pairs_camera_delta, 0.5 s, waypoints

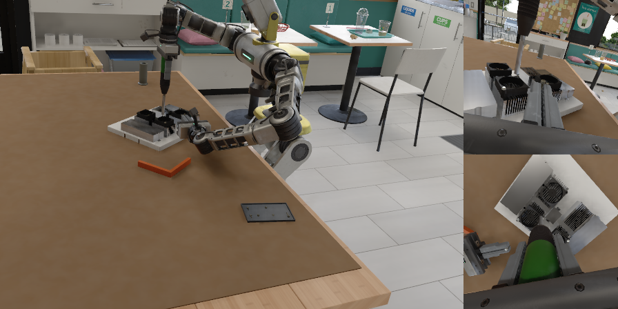R -246 -296 1845, -13 90 42, -39 -44 81, 37. L -171 -131 1831, -38 -45 81, 92 -8 39, 2. Base. Camera 818, 11 -89 -44

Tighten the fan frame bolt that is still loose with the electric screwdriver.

R: position x=+0 y=+7 z=+5 rotation rx=+1.0 ry=+0.5 rz=-0.3 grip=-37 | L: position x=-1 y=+0 z=+0 rotation rx=+0.0 ry=+0.1 rz=+0.1 grip=+3 | base forward=+0 left=+0 turn_left=+0.0
